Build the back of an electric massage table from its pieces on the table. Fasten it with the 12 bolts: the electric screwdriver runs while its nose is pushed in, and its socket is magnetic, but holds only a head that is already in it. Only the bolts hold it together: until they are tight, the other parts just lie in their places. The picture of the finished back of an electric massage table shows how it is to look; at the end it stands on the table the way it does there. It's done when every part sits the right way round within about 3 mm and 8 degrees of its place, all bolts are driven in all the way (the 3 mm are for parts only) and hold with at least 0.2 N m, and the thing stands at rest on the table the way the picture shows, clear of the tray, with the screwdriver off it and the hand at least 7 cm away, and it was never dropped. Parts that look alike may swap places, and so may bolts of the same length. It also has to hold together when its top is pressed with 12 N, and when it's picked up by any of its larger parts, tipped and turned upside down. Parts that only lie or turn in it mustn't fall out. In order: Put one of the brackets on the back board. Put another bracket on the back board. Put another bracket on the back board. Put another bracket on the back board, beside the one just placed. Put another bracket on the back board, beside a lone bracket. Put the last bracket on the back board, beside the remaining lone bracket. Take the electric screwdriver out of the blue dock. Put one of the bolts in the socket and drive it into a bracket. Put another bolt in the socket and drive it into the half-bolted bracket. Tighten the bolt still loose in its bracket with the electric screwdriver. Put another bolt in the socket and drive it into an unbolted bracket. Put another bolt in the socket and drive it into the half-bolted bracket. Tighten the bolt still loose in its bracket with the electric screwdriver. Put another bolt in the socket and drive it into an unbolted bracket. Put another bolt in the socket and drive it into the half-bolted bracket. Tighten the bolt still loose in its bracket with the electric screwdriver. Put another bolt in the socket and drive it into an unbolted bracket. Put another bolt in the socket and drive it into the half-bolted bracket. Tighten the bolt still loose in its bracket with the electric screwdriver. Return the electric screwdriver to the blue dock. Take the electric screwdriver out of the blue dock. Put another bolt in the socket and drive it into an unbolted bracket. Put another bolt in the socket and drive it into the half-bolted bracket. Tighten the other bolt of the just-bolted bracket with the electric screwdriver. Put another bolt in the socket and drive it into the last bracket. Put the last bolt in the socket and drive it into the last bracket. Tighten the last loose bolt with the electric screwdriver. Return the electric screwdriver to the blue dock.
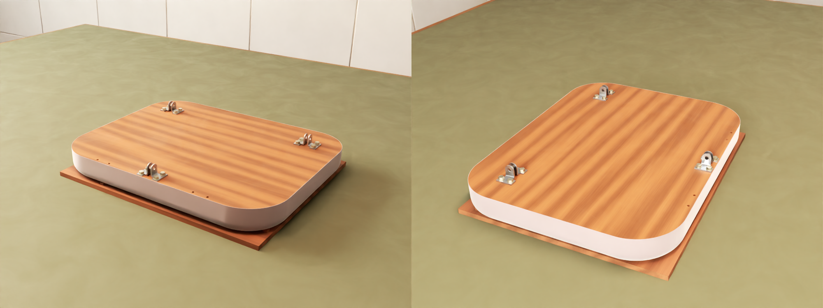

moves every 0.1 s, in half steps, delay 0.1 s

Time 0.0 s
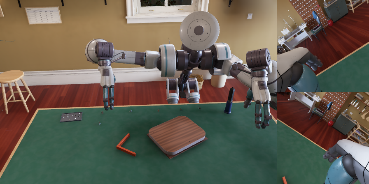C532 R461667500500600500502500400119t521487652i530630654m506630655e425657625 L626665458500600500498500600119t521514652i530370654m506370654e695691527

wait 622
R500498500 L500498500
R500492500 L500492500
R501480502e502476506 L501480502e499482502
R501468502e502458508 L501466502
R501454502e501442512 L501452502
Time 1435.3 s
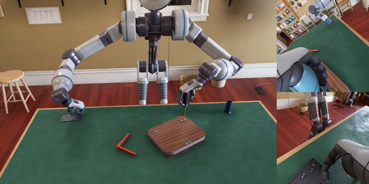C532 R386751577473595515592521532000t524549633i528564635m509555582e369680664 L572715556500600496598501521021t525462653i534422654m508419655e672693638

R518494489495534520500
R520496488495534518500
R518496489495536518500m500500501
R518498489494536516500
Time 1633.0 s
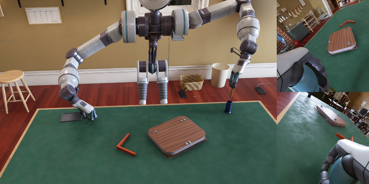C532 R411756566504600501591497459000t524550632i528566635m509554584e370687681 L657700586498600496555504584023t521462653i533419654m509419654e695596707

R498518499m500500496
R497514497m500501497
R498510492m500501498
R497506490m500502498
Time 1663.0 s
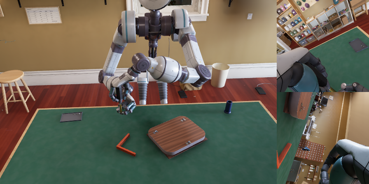C532 R469717533446518418578474443000t525550633i528565635m509554583e427738690 L470688534497600499596503528023t522462653i534419654m509419654e594679577

L502498501500492500500
L502498501500486500500
L501498504500486500500
L499500502500494500500
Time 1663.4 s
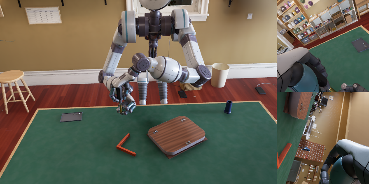C532 R469717533446518418578474443000t525550633i528565635m509554583e427738690 L470688534497600499594504534023t522462653i534419654m509419654e594680577

L499500502500506500500
L498500499500516500500
L498498499500522500500
L499498498500522500500
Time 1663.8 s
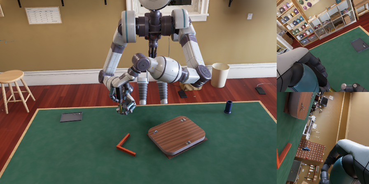C532 R469717533446518418578474443000t525550633i528565635m509554583e427738691 L470689534497600499596504529023t522462653i534419654m509419654e594680577

L501498498500518500500
hold
L502500501502498499500
L502500501500488500500
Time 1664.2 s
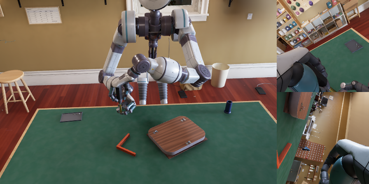C532 R469717533446518418578474443000t525550633i528565635m509554583e427738690 L470689533497600499598503520023t522462653i534419654m509419654e593679577

L501500502500486500500
L501498502500488500500
hold
L500496500
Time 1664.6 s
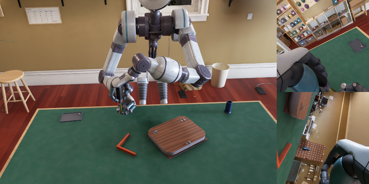C532 R469717533446518418578474443000t525550633i528565635m509554583e427738690 L470688534497600499596504528023t522462653i534419654m509419654e594680577

L500494500
L500488500
L498484501
L498480499
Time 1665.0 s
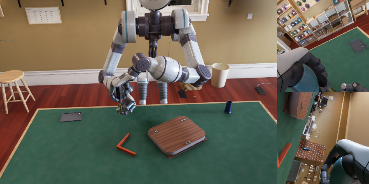C532 R469717533446518418578474443000t524550633i528565635m509554583e427738690 L470687533497600499596504528023t522462653i534419654m509419654e593679577

R500502500i500497499m500501499 L498482499
Rt501504498i501497498m500501498 L499484498
Ri501497498m500501497 L499488498
Rt500504498m500500497
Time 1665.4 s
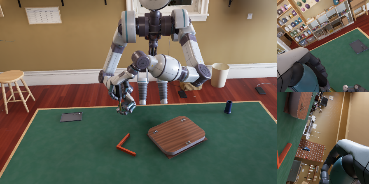C532 R469717533446518418578474443000t525551633i528564634m509555581e427739690 L470684533497600499596503528023t522462653i534419654m509419654e593677576

Rt500504498i500497499 L500494500
Rm500500498
hold
hold
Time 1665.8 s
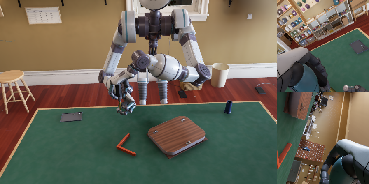C532 R469717533446518418578474443000t524551633i528564634m509556579e427739690 L470684533497600499596503528023t522462653i534419654m509419654e592677576

Le456558522
hold
L497504503
hold
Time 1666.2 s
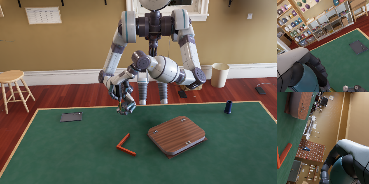C532 R469717533446518418578474443000t524551633i528564634m509556579e427739690 L469684533496600499596504528023t522462653i534419654m509419654e587685579

hold
hold
hold
hold
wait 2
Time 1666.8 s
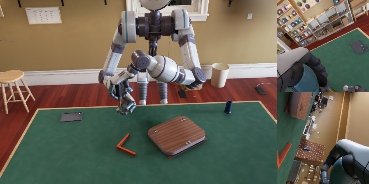C532 R469717533446518418578474443000t524551633i528564634m509556579e427739690 L469684533497600499596503528023t522462653i534419654m509419654e587684579

hold
hold
hold
hold
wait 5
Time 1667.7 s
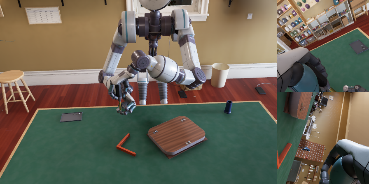C532 R469717533446518418578474443000t524551633i528564634m509556579e427739690 L469684533497600499596503527023t522462653i534419654m509419654e587684579

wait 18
Lt502474491
hold
hold
hold
hold
hold
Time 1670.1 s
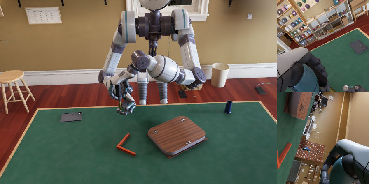C532 R469717533446518418578474443000t524551633i528564634m509556579e427739690 L469684533497600499596503527023t522462653i534419654m509419654e587684579

hold
hold
hold
hold
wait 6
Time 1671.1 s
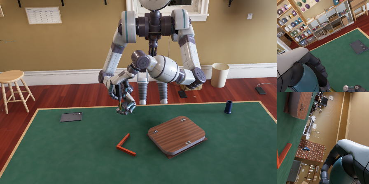C532 R469717533446518418578474443000t524551633i528564634m509556579e427739690 L469684533497600499596503527023t522462653i534419654m509419654e587684579

hold
hold
hold
hold
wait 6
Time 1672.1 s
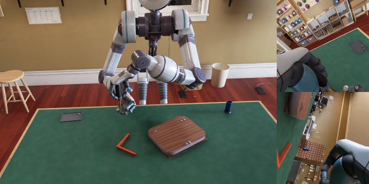C532 R469717533446518418578474443000t524551633i528564634m509556579e427739690 L469684533497600499596503527023t522462653i534419654m509419654e587684579

hold
hold
hold
hold
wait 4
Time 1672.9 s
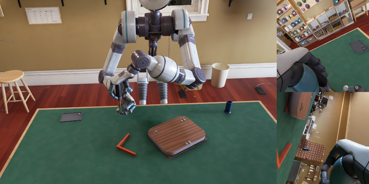C532 R469717533446518418578474443000t524551633i528564634m509556579e427739690 L469684533497600499596503527023t522462653i534419654m509419654e587684579

hold
hold
hold
hold
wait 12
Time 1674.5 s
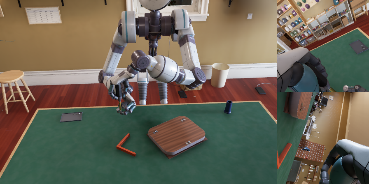C532 R469717533446518418578474443000t524551633i528564634m509556579e427739690 L469684533497600499596503527023t522462653i534419654m509419654e587684579

hold
hold
hold
hold
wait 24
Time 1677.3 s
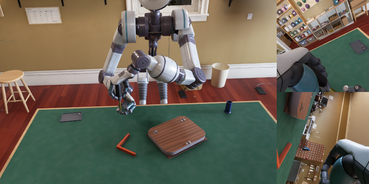C532 R469717533446518418578474443000t524551633i528564634m509556579e427739690 L469684533497600499596503527023t522462653i534419654m509419654e587684579

hold
hold
hold
hold
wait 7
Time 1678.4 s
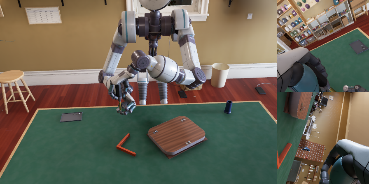C532 R469717533446518418578474443000t524551633i528564634m509556579e427739690 L469684533497600499596503527023t522462653i534419654m509419654e587684579

hold
hold
hold
hold
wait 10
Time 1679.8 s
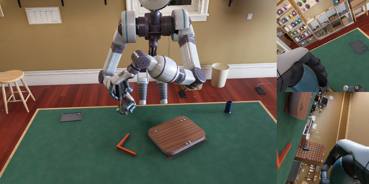C532 R469717533446518418578474443000t524551633i528564634m509556579e427739690 L469684533497600499596503527023t522462653i534419654m509419654e587684579

hold
hold
Li499513497
hold
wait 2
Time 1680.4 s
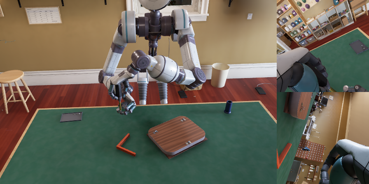C532 R469717533446518418578474443000t524551633i528564634m509556579e427739690 L469684533497600499596503527023t522462653i535419655m509419654e587684579

hold
hold
hold
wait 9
Li497513496
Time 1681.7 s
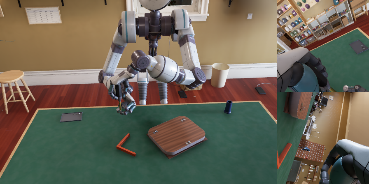C532 R469717533446518418578474443000t524551633i528564634m509556579e427739690 L469684533497600499596503527023t522462653i535419655m509419654e587684579

hold
hold
hold
hold
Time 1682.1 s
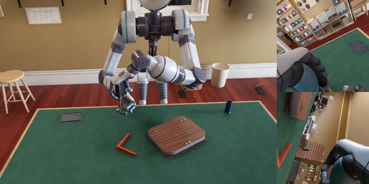C532 R469717533446518418578474443000t524551633i528564634m509556579e427739690 L469684533497600499596503527023t522462653i534419655m509419654e587684579

hold
hold
hold
hold
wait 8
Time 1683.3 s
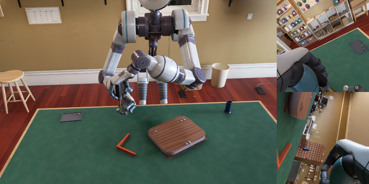C532 R469717533446518418578474443000t524551633i528564634m509556579e427739690 L469684533497600499596503527023t522462653i534419655m509419654e587684579

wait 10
Lt503473491
hold
hold
Lm499512496
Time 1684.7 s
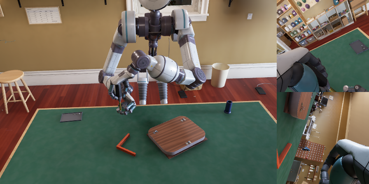C532 R469717533446518418578474443000t524551633i528564634m509556579e427739690 L469684533497600499596503527023t522462653i534419655m509419654e587684579

hold
hold
hold
hold
hold
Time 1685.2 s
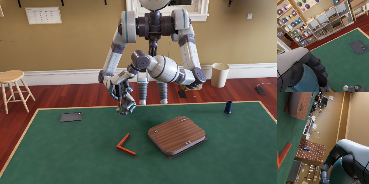C532 R469717533446518418578474443000t524551633i528564634m509556579e427739690 L469684533497600499596503527023t522462653i534419655m509419654e587684579

hold
hold
hold
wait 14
Lt502474491
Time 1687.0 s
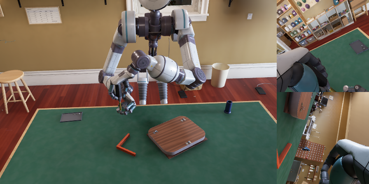C532 R469717533446518418578474443000t524551633i528564634m509556579e427739690 L469684533497600499596503527023t522462653i534419655m509419654e587684579

hold
hold
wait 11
Li498514496
hold
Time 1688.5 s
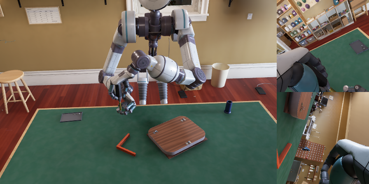C532 R469717533446518418578474443000t524551633i528564634m509556579e427739690 L469684533497600499596503528023t521462653i534419655m509419654e587684579

hold
hold
hold
hold
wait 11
